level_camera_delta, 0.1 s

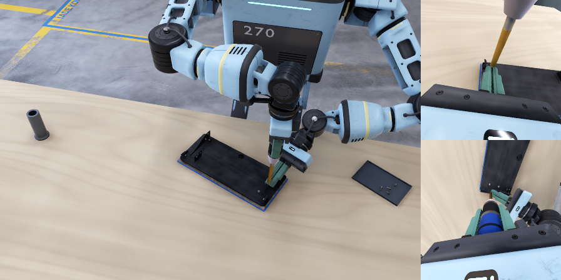R 172 748 689, 0 100 -1, 16 1 99, 35. L 179 901 697, -60 48 -64, -73 0 68, 2. Base. Camera 959, 0 72 69, 100 -1 0

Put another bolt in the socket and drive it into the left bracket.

R499500499500512500490 L500500500500500500501 B500500500
